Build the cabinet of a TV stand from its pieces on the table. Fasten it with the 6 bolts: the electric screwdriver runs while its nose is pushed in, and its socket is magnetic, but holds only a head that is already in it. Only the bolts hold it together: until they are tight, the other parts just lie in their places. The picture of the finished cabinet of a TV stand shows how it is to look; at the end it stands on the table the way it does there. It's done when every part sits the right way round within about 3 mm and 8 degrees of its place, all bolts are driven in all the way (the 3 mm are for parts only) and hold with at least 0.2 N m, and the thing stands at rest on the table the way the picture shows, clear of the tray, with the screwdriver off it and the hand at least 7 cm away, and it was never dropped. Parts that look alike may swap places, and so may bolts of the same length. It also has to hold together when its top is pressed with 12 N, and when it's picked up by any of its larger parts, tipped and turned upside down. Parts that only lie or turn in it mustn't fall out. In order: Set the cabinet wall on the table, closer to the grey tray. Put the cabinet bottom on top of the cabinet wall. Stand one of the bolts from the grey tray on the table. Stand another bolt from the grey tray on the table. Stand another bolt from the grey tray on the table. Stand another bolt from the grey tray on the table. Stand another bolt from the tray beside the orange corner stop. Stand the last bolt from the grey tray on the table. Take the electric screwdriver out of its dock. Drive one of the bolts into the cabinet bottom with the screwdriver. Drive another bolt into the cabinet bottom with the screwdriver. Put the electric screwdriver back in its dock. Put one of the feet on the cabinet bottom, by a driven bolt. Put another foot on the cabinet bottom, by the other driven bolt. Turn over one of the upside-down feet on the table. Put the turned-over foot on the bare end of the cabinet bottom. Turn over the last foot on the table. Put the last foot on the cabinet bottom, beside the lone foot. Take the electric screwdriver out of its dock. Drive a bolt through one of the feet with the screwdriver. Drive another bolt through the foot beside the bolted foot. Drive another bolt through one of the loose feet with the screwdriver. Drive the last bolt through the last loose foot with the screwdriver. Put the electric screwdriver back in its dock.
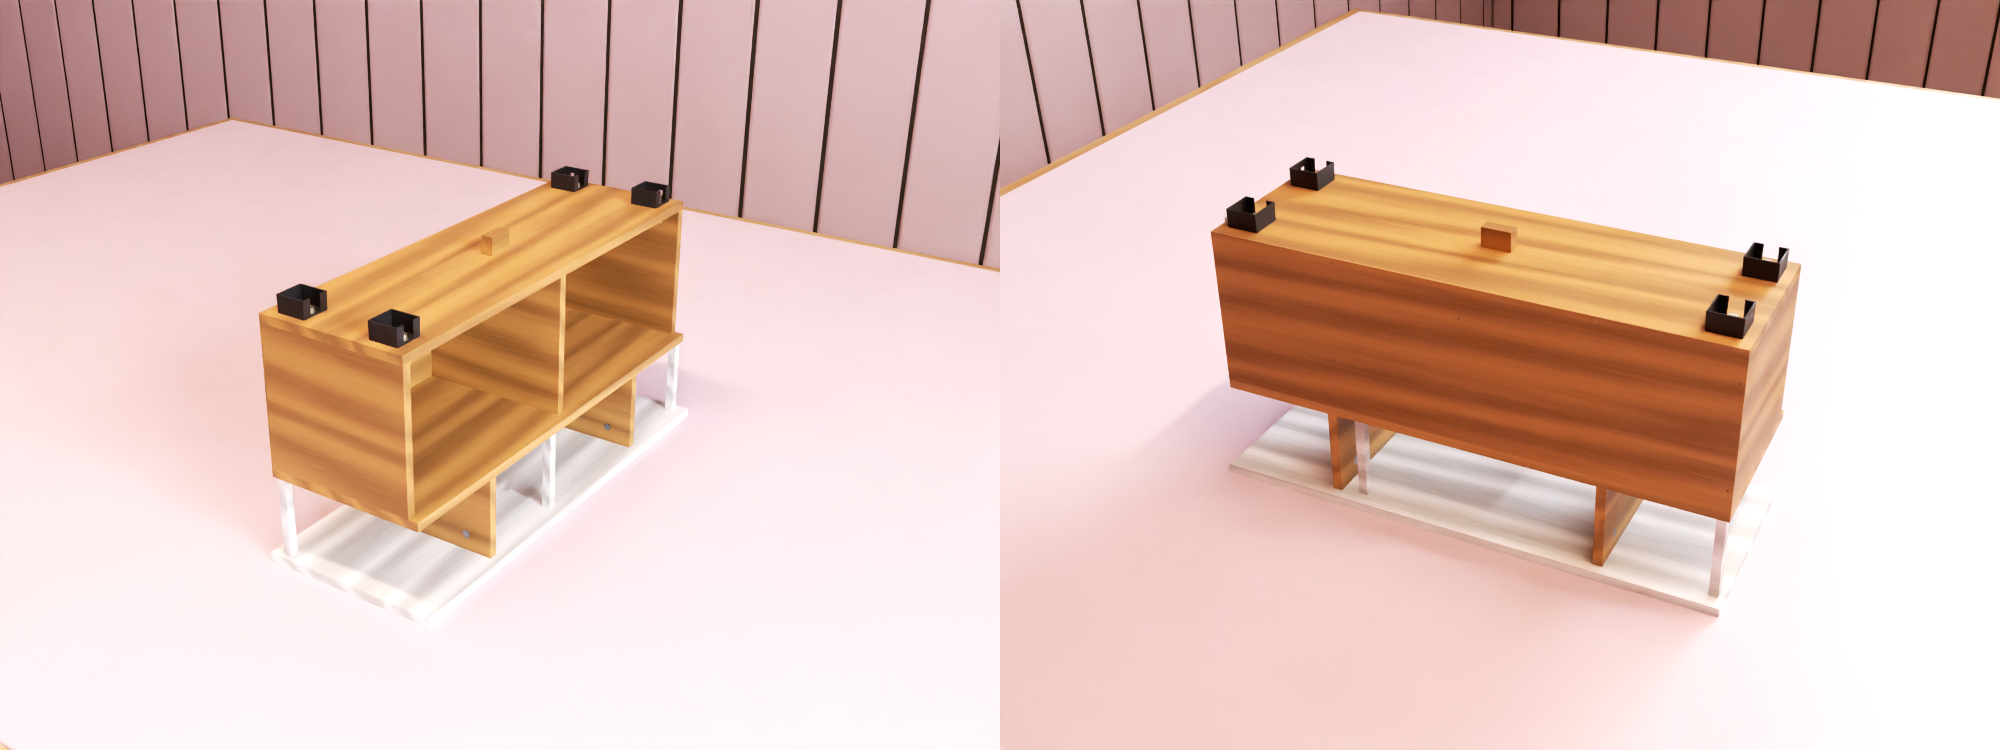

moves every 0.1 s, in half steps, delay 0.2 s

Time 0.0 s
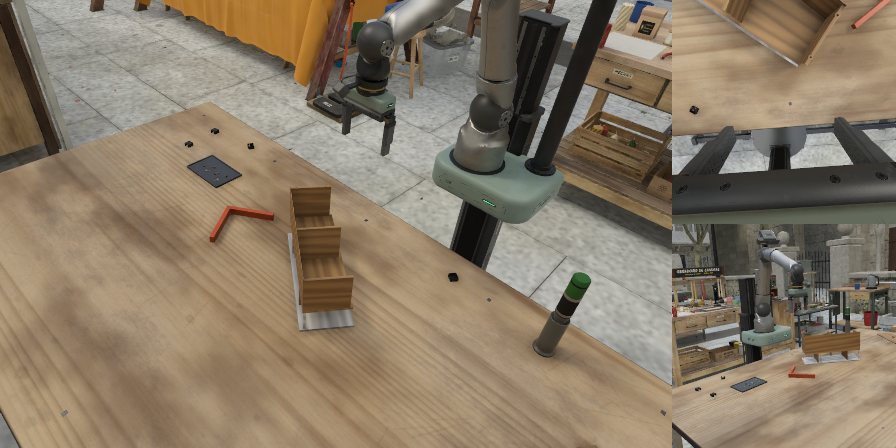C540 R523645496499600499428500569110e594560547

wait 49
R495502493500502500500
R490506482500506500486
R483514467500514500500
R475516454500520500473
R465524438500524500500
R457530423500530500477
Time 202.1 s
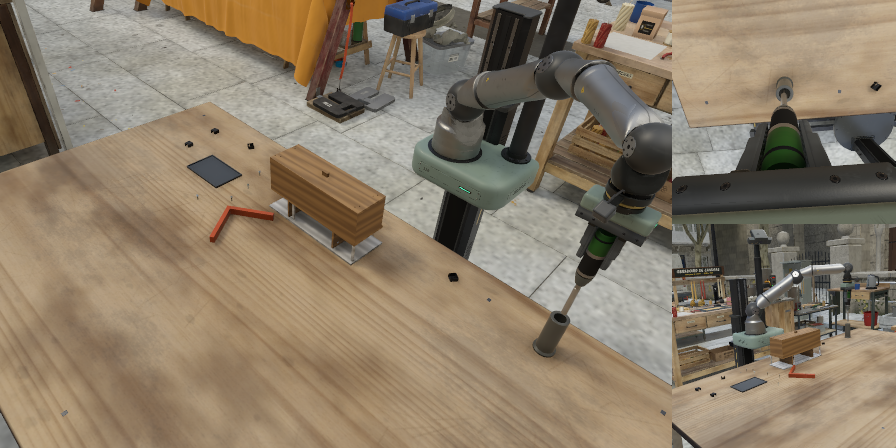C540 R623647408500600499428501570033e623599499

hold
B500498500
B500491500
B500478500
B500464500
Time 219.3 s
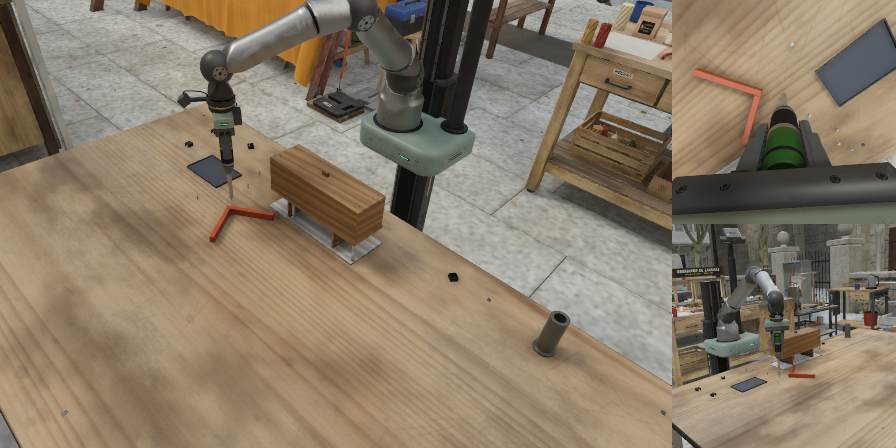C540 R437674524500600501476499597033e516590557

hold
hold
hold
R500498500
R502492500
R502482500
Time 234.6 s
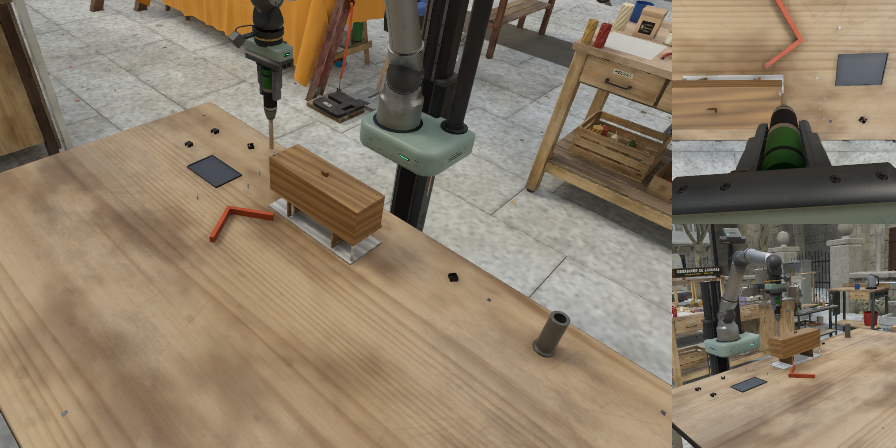C540 R466632524499600499423500563033e538566579

R462542525500504500500
R458560526502504500500
R457576528502504500500
R458582526500504502500
R462580525500504502500
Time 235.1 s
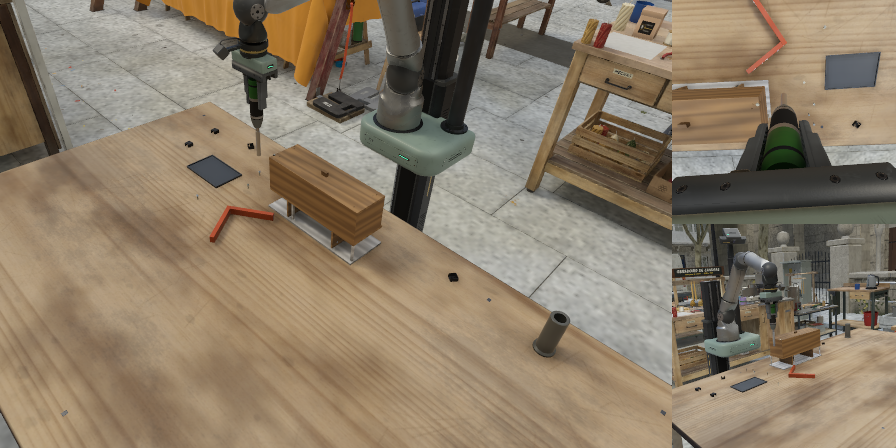C540 R456644531499600500425500566033e533569576

R466576521500504500500
R471570518
R478556513500502500500
R484542512e484516483
R491528507
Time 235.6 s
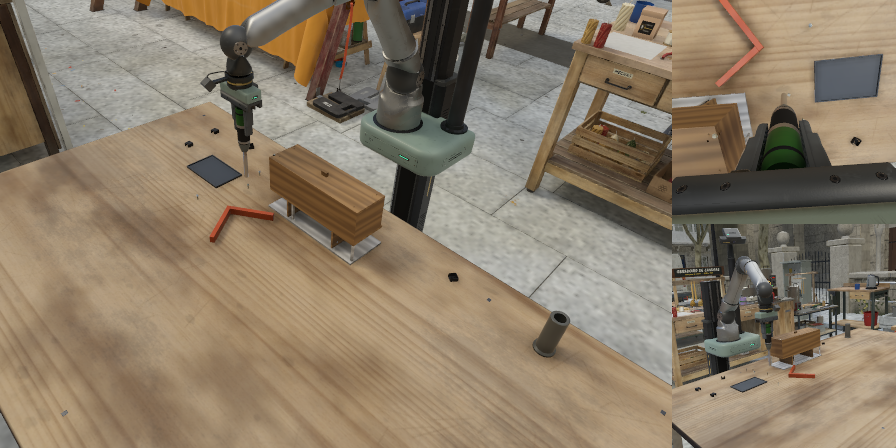C540 R447664536499600500427500569033e524575572

R496514501
R498506502
hold
hold
hold
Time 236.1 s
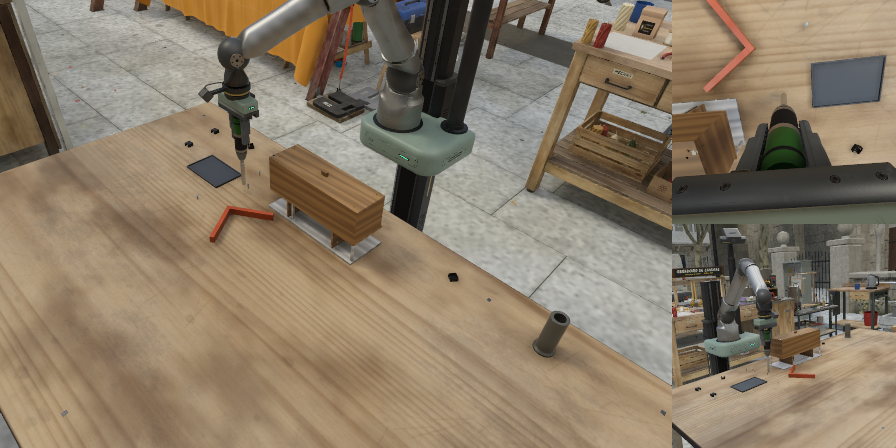C540 R444672538499600500428500569033e521578569

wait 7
R504498503
R511500510
R514502512
R511502510
Re499496510
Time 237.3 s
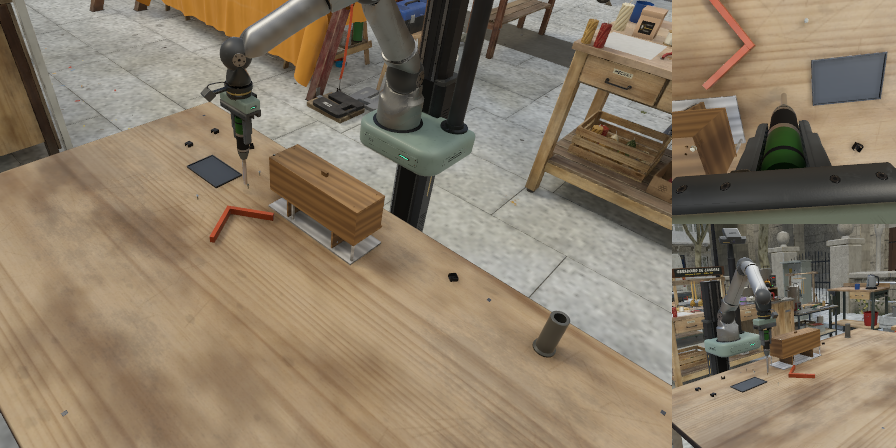C540 R445672539499600500428500569033e522577570

hold
hold
hold
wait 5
R498500500500500498500
hold
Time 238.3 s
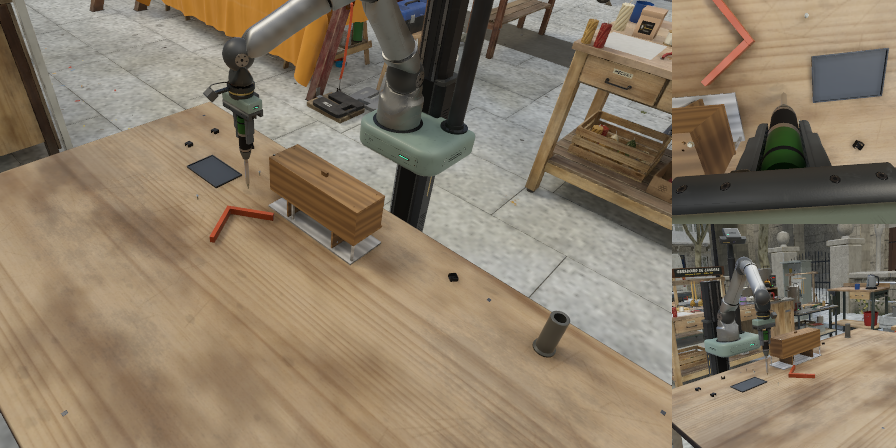C540 R446672540499600500428500569033e522576571

hold
hold
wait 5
R500500500
R500504500
R500508500
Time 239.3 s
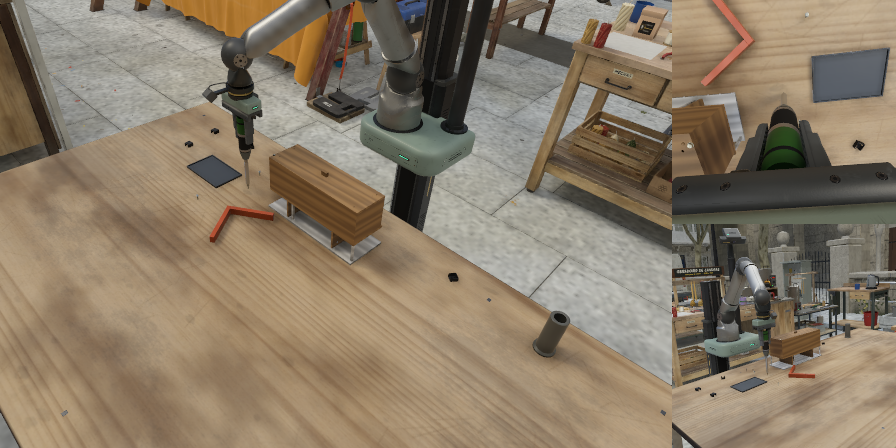C540 R446673540500600500428500569033e521576571

hold
R500504500
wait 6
R500504500500504500500e495498505
R500504500500516500500
R502504500500532500500
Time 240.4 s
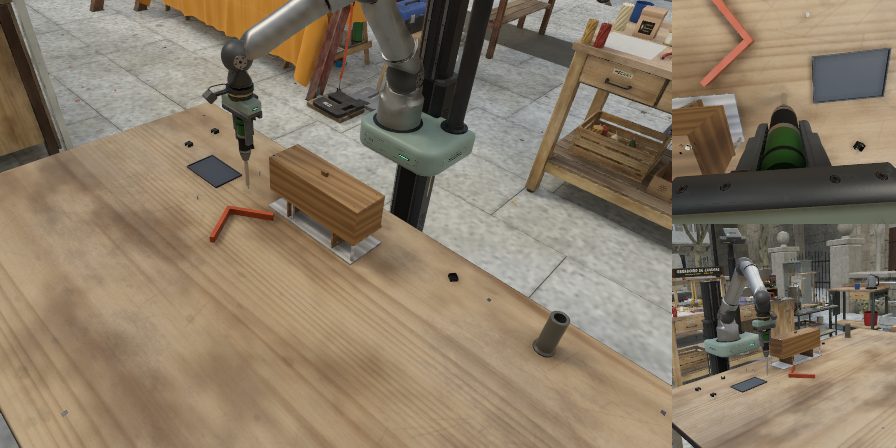C540 R446674540500600500428500569033e521577571

R502504500500544500500e502500502
R502504500500552500500
R502504500500552500500e500498502
R502500500500544500500
R502500502500530500500
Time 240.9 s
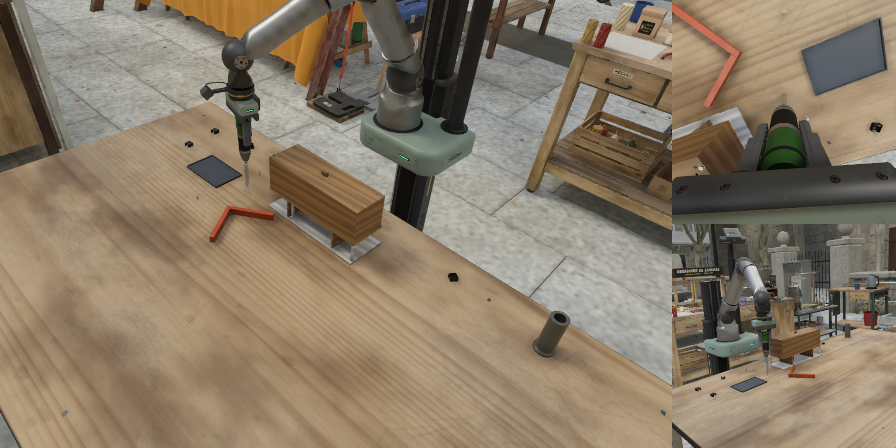C540 R446674540499600500448500586033e521577571

R502500500500514500500
hold
hold
hold
hold
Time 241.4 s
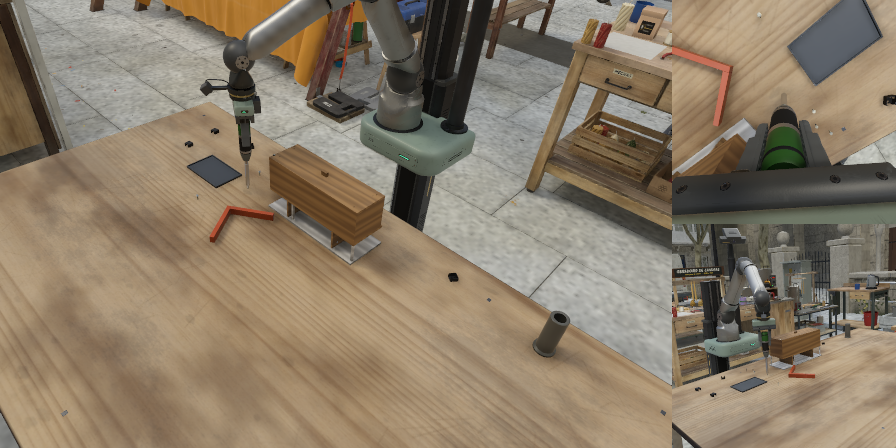C540 R447674540499600500475500597033e522576571

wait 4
R500498500
R500494500
R502484500
R504472499500498500500
R512458498500494500500
R519446497500490500500
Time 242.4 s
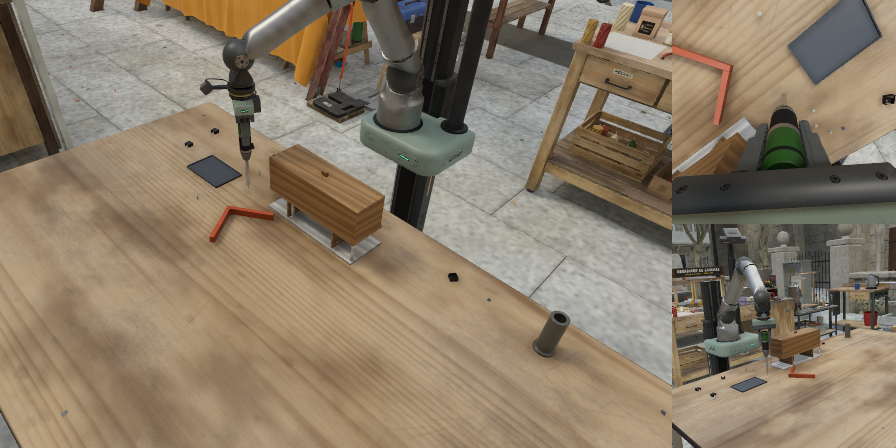C540 R447673540499600500475500597033e522576571

R529432494500486500500
R538424489500484500500
R546416489500480500500
R550412489500478500500
R552412490500478500500
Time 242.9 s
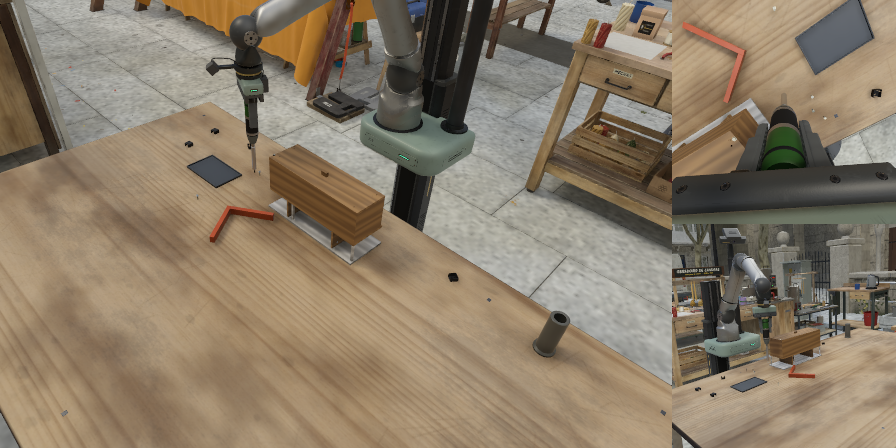C540 R452659539499600500467500594033e529570577

R552414490500476500500
R556422488500474500500
R563434487498474500500
R561456487500474498500
R552476490500476498500
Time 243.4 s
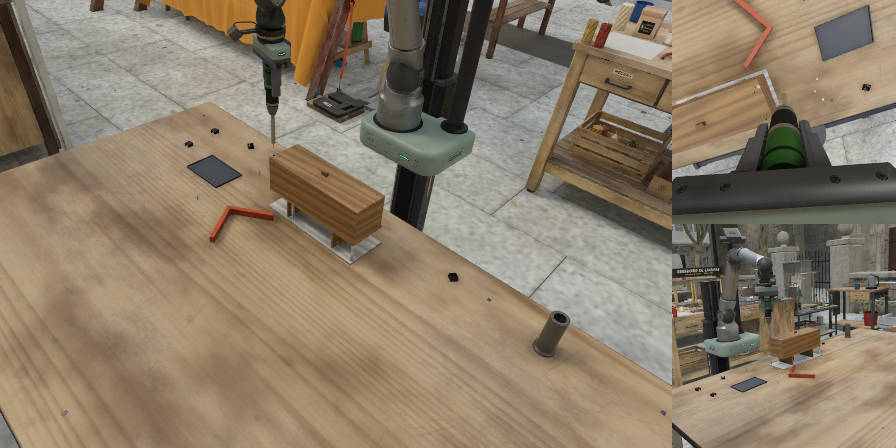C540 R468633535499600500445500583033e541562588

R542496490500480500500
R533506493500486500500
R519510495500492500500
R509510497
R502504500
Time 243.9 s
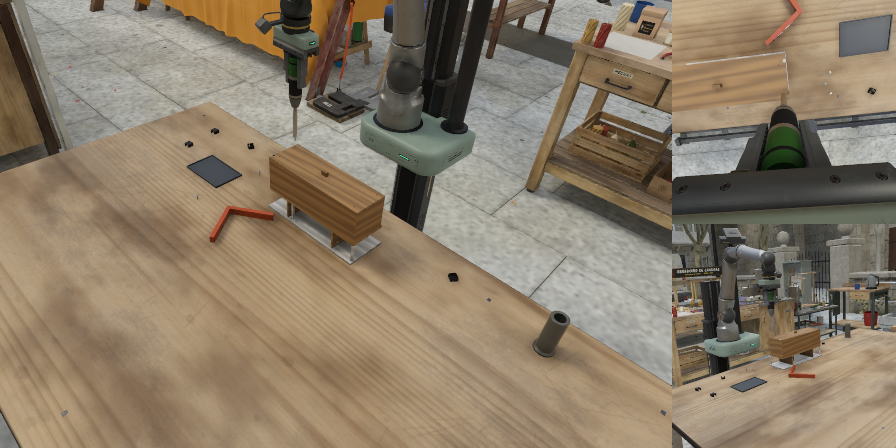C540 R481628533499600499430500571033e547560594

R500500500
hold
hold
hold
hold
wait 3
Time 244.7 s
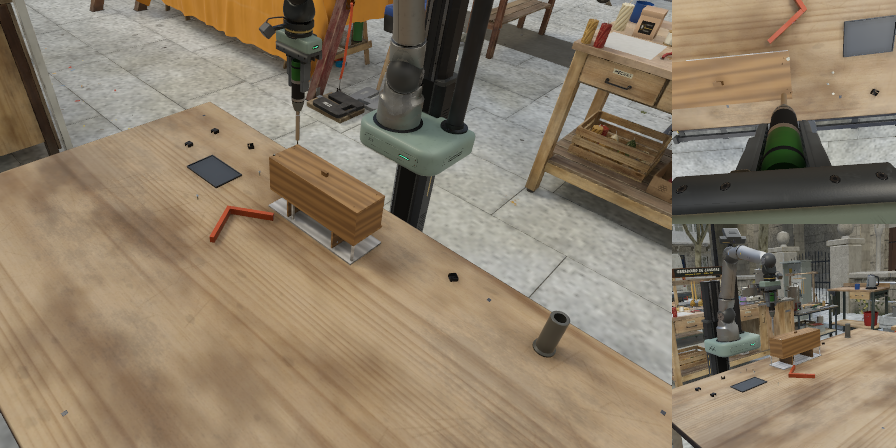C540 R483630532499600499428500570033e547559595

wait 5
R495500507
R490502515
R487504518
R492502513
hold
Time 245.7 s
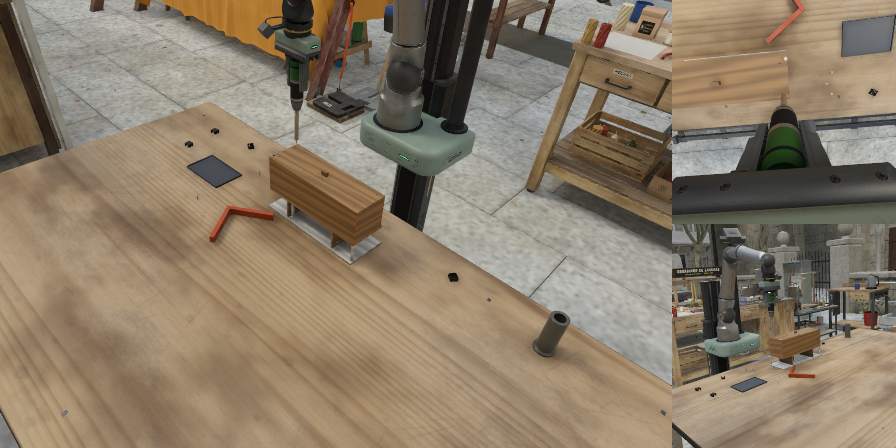C540 R482630533499600499428500569033e547559595

hold
hold
hold
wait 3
R500506500
R498516502498500498500
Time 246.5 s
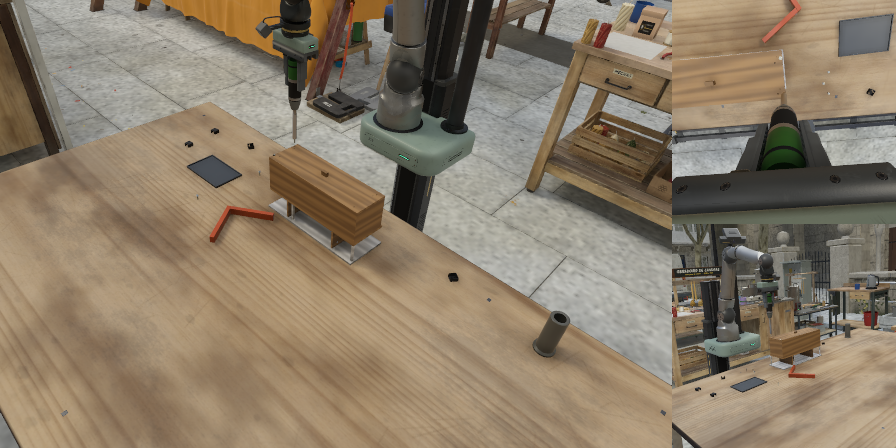C540 R481631535499600499428500570033e547559595

R498516502
R498508502
hold
hold
hold
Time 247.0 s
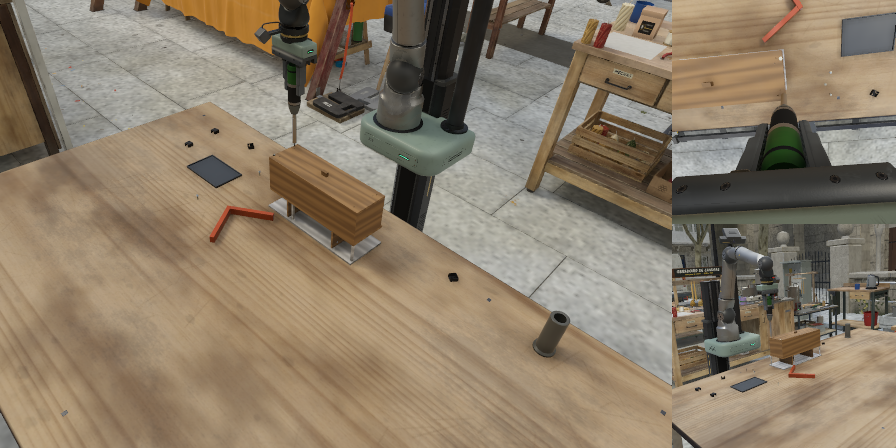C540 R480634536500600499428501570033e546560595

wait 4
R500502500
R500506500
R500508500
R500508500
R500510500
R500510500
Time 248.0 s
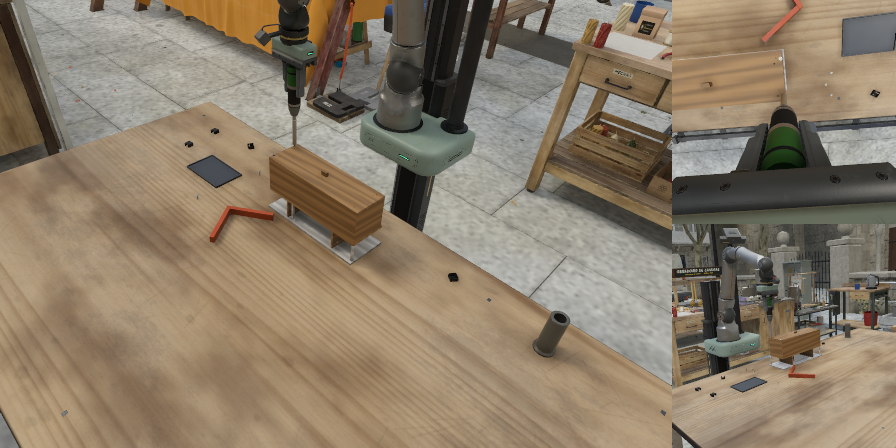C540 R480635536500600499428501570033e546560595

hold
hold
R500508500
hold
hold
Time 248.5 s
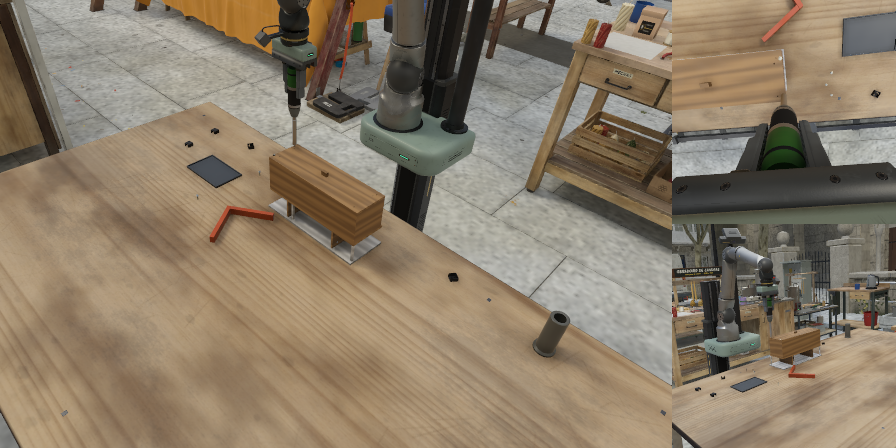C540 R480636536500600499428501570033e546560595

hold
R500508500
hold
hold
R500508500
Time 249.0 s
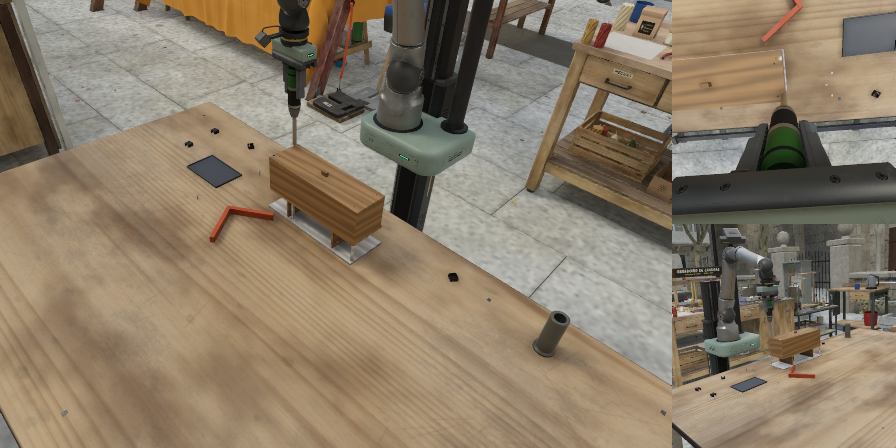C540 R480636536500600498428501570033e546560595

hold
R500508500
hold
R500508500
hold
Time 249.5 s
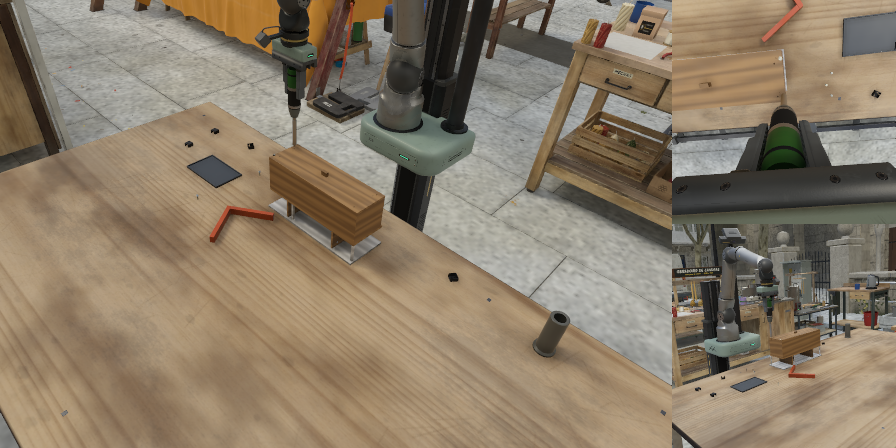C540 R480636536500600498428501569033e546560595

R500510500
hold
hold
hold
hold
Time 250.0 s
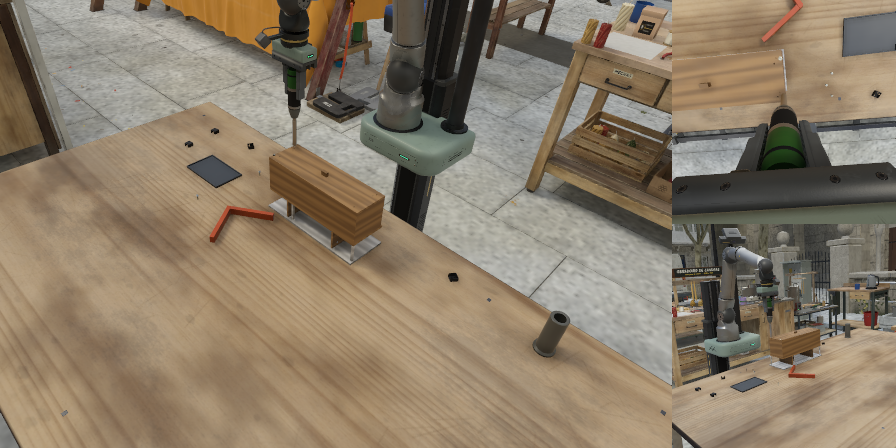C540 R480637536500600498428501570033e546560594

hold
hold
R500508500
R500510500
hold
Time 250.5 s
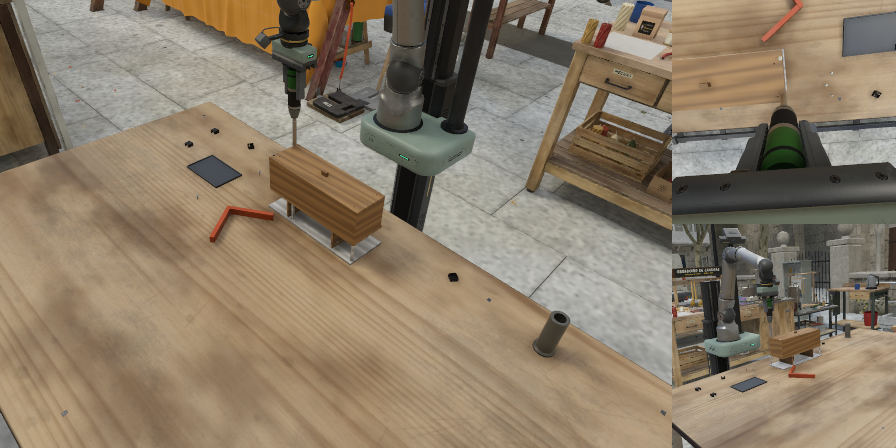C540 R480637536500600498428501569033e546560594

R500508500
hold
hold
R500508500
hold
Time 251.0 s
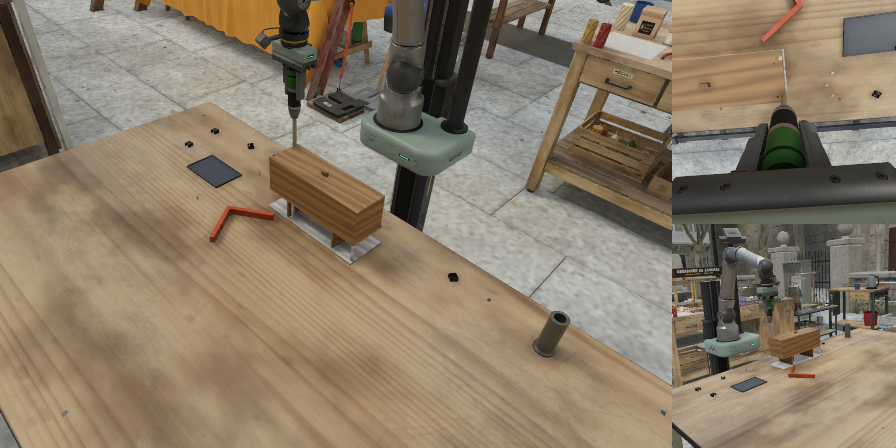C540 R480637536500600498428501569033e546560594

hold
R500508500
R500510500
hold
R500508500
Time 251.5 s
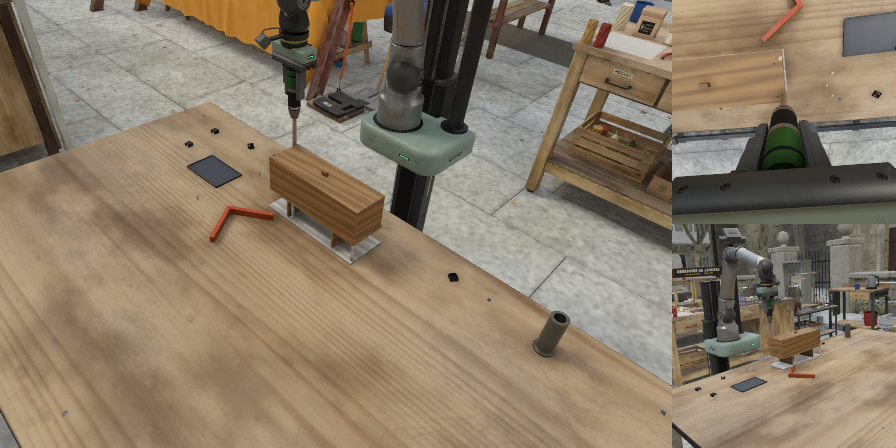C540 R480637536500600498428501569033e546560594

hold
hold
hold
hold
hold
